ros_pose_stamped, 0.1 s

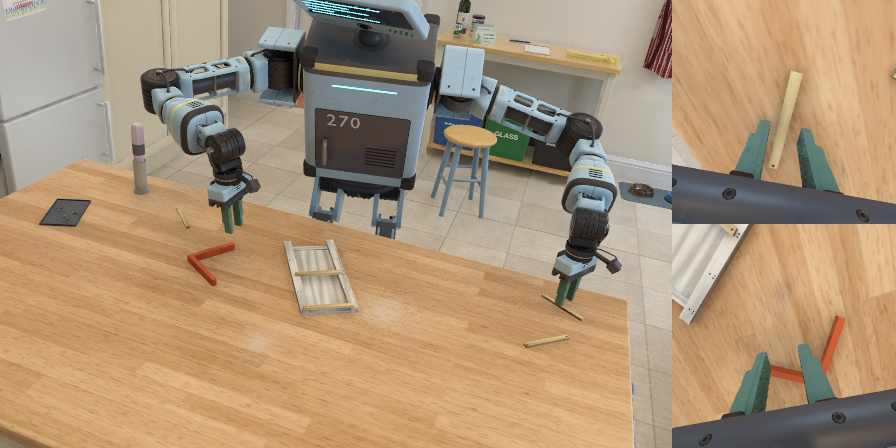R 464 -260 892, -4 9 -100, 95 -31 -6, 30. L 414 568 792, 0 0 -100, 70 -71 0, 30. Base. Camera 1777 118 1665, -87 -9 -48, -14 99 8
right_pose: {position: {x: 0.4640, y: -0.2596, z: 0.8916}, orientation: {x: -0.809, y: -0.585, z: -0.012, w: 0.048}}
right_gripper: {position: 0.0300}
left_pose: {position: {x: 0.4144, y: 0.5682, z: 0.7921}, orientation: {x: 0.925, y: 0.381, z: 0.002, w: 0.001}}
left_gripper: {position: 0.0295}
base: {forward: 0.0000, left: 0.0000, turn_left: 0.000}

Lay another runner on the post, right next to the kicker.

left_pose: {position: {x: 0.4139, y: 0.5691, z: 0.7821}, orientation: {x: 0.925, y: 0.381, z: 0.001, w: 0.001}}
base: {forward: -0.0001, left: -0.0001, turn_left: 0.000}
